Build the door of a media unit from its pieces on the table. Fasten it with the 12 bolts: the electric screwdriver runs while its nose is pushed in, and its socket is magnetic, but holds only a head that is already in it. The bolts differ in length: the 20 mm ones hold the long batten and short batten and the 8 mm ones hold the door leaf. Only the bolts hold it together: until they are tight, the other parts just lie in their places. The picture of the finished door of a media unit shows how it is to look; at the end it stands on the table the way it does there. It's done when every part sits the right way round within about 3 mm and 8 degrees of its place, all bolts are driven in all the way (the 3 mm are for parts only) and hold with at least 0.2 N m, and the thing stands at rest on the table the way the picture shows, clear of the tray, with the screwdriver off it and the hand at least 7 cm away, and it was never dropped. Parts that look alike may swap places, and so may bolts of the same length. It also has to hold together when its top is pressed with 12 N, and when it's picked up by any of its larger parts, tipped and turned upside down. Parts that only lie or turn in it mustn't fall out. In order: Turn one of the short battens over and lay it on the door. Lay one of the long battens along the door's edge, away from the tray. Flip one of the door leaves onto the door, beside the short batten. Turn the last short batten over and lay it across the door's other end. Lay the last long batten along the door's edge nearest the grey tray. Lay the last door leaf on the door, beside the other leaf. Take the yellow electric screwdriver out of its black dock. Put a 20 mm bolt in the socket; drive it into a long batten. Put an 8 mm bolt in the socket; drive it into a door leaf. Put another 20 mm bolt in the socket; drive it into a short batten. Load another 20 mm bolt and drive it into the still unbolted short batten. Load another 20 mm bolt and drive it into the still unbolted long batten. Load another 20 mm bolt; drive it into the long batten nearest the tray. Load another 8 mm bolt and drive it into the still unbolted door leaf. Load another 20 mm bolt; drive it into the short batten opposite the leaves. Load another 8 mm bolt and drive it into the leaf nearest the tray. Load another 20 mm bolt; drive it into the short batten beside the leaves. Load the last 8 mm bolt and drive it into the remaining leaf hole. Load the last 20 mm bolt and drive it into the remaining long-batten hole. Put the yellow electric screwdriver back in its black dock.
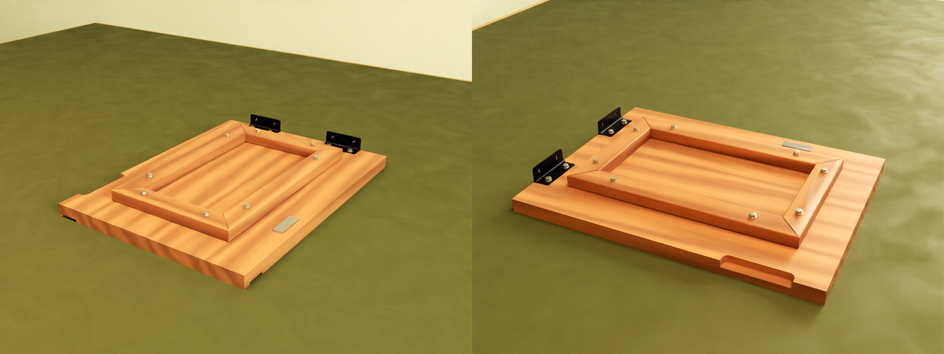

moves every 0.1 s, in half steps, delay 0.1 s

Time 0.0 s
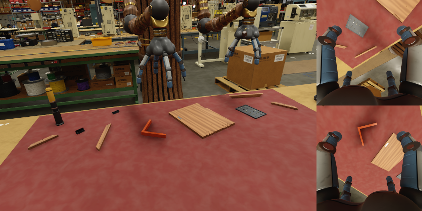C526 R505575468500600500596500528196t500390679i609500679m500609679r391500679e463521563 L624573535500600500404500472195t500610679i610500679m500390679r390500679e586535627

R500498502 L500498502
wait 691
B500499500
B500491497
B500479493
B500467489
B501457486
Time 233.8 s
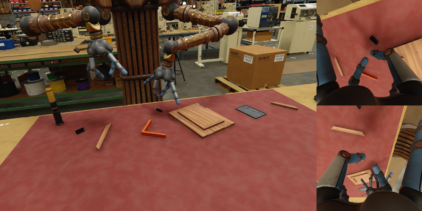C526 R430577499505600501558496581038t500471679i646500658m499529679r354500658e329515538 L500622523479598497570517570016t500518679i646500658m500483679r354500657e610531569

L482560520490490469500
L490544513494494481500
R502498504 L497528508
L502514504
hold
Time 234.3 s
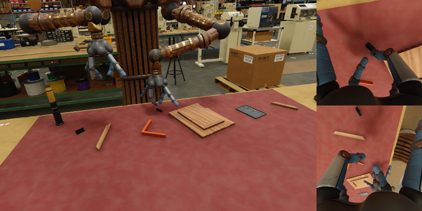C526 R429577499501600500558500581038t500471679i646500658m499529679r354500658e331512536 L497635526500600491567507573016t500518679i646500658m500483679r354500657e594535555

hold
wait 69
L502500500
L502502500
L504502500
hold
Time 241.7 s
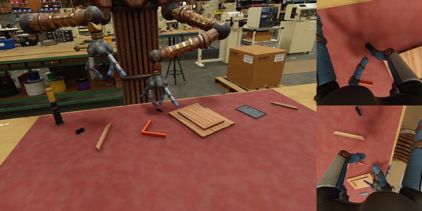C526 R429577499501600500558500581038t500471679i646500658m499529679r354500658e331512536 L497636526500600491568507573016t500518679i646500658m500483679r354500657e594536555

hold
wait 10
L502500502
L502504502
L502512504
L502522504e492506497
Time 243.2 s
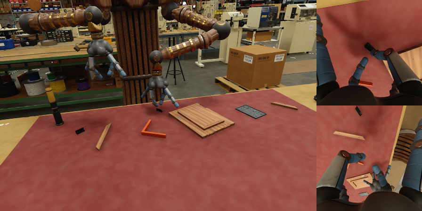C526 R429577499501600500558500581038t500471679i646500658m499529679r354500658e331512536 L498637526500600491568507573016t500518679i646500658m500483679r354500657e595536556

L502530502500500498500
L500530500
L500526502
L502516502
L502508502
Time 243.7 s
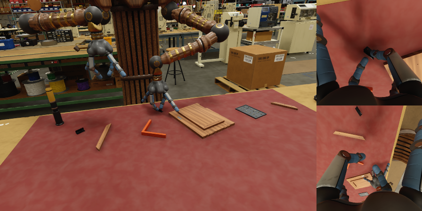C526 R429577499501600500558500581038t500471679i646500658m499529679r354500658e331512536 L498644526501600491568506573016t500518679i646500658m500483679r354500657e593539555

hold
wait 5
Lt500496500m500504500
Lt500495500m500505500
Lt500494500m500505500
Lt500494500m500505500
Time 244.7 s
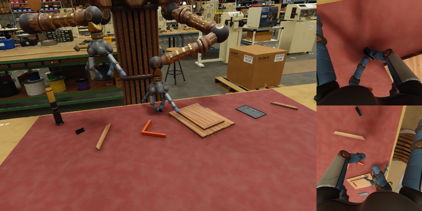C526 R429577499501600500558500581038t500471679i646500658m499529679r354500658e331512536 L498645526501600491568506573010t500515679i646500658m500485679r354500657e593540556

Lt500494500m500505500
Lt500494500m500505500
Lt500498499m500502499
Lt500496497i496500503m500507496r502500502
Li492500506r506500505
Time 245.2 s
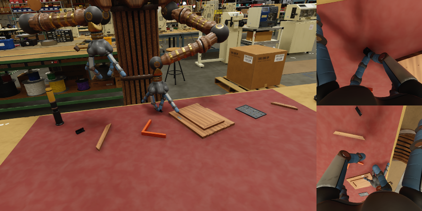C526 R429577499501600500558500581038t500471679i646500658m499529679r354500658e331512536 L498645526501600491568506573000t500508680i646500658m500490680r354500657e593540556

Lt500495497i492500506m500507496r508500507
Li493500505r507500506
Li494500504r506500505
Li495500504r504500503
Li496500503
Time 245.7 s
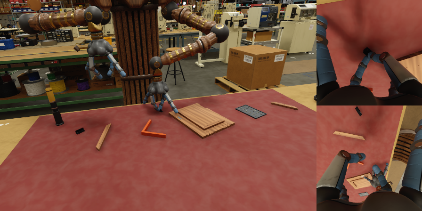C526 R429577499501600500558500581038t500471679i646500658m499529679r354500658e331512536 L498645526501600491568506573000t500507679i636500665m500491679r362500665e593540556

L500496502i496500503
L500490502i494500504r499500499
L502480502
L502470502i496500503
L507458495500496500500
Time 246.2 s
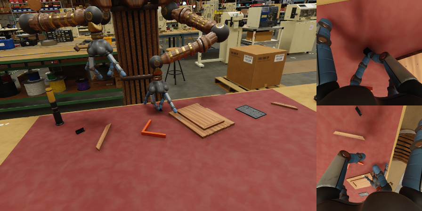C526 R429577499501600500558500581038t500471679i646500658m499529679r354500658e331512536 L498643526501600491568506573000t500507679i629500670m500491679r368500669e593539556

L516448484500492500500
L530448468500484500500e519466504
R502498502500500502500 L541456457500478500500t500496498
L554466445500470500500
L563476436500464498500e518486514
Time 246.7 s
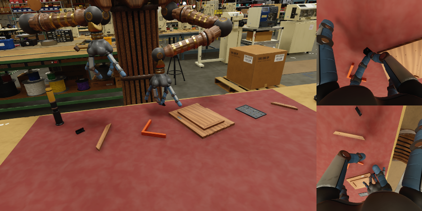C526 R429577499500600500558500581038t500471679i646500658m499529679r354500658e331512535 L505630518502600491557506582000t500507679i627500672m500491679r369500670e599531558

L568486429500462498500
L566492428498462498500
L568498429498462498500e506498503
L568496427498462498500
L570496427496462497500
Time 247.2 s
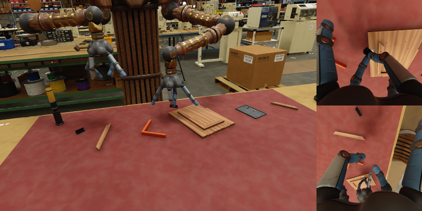C526 R429577499500600500558500581038t500471679i646500658m499529679r354500658e331512535 L522627500506600492527506596000t500507679i627500672m500491679r369500670e602529561

L570498427496462497500e494504497
L570500425496462498500
L570498425494462497500e487504490
L570500427494462497500
L568500429494462497500e480504482
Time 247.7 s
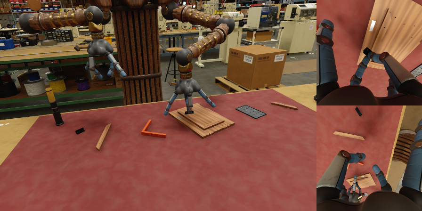C526 R429577499500600500558500581038t500471679i646500658m499529679r354500658e331511535 L543627477511599493488509599000t500507679i627500672m500491679r369500670e600530559

L568506433494462497500
L567512434494464497500
L558524443494470497500
L545532452494476497500e467520478
L530534468494484499500
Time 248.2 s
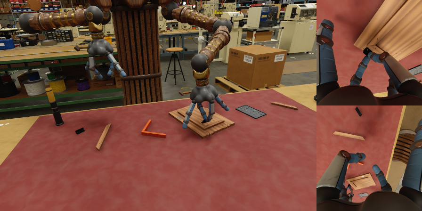C526 R429577499500600500558500581038t500471679i646500658m499529679r354500658e331511535 L559630461515599494458512590000t500507679i627500672m500491679r369500670e595533555

L518532482496490498500
L509526493
L502518498
L498508502
hold
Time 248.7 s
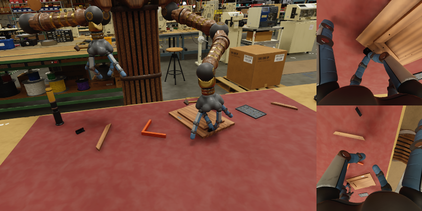C526 R429577499500600500558500581038t500471679i646500658m499529679r354500658e331512535 L564638455516598493450514586000t500507679i627500672m500491679r369500670e591538553

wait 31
Lm500506497
hold
hold
hold
hold
hold
hold
hold
hold
hold
hold
hold
hold
L498502502500498500500
L498504502500498502500
L498506502498498502500
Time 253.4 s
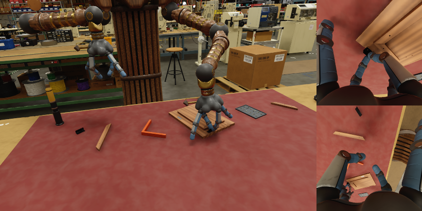C526 R429577499500600500558500581038t500471679i646500658m499529679r354500658e331512535 L564639455516598493450514586000t500507679i627500672m500491679r369500670e590538553

L500508502498498502500
L500508504
L502504502500498502500
L500502502
L498502502
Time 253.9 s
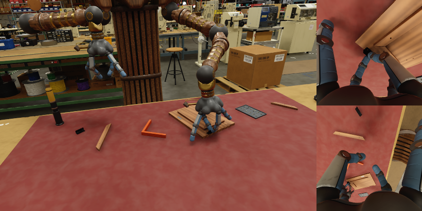C526 R429577499500600500558500581038t500471679i646500658m499529679r354500658e331512535 L564641455514599493448513585000t500507679i627500672m500491679r369500670e590540553

hold
L500500504498500500500
L498500502
L498500502498500502500
L498500502498502504500e494500497
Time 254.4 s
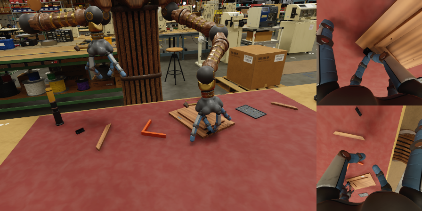C526 R429577499500600500558500581038t500471679i646500658m499529679r354500658e331512535 L563642455514599492448514584000t500507679i627500672m500491679r369500670e591541554

L500500504500502504500m500507496
L500500504502500504500
L498500504505500505500
L500500502507500507500
L502502500509500507500
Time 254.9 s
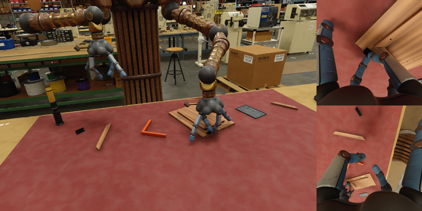C526 R429577499500600500558500581038t500471679i646500658m499529679r354500658e331511535 L563642455510599494448510585000t500507679i627500672m500491679r369500670e590540554

L502500500511500507500
L502498500511500507500m500505497
L502498500509500505500
L502498500506500503500
Lt500497499
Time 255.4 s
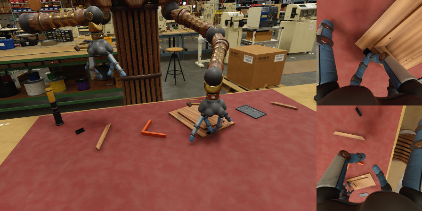C526 R429577499500600500558500581038t500471679i646500658m499529679r354500658e331511535 L563643455504600503448499586000t500505678i627500672m500494677r369500670e585541551

Lm500503499
hold
Lm500504498
hold
hold
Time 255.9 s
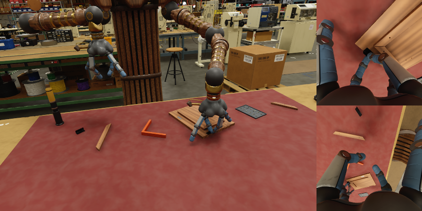C526 R429577499500600500558500581038t500471679i646500658m499529679r354500658e331511535 L564643455503600505448498585000t500505678i627500672m500493678r369500670e584541550

hold
hold
hold
hold
hold
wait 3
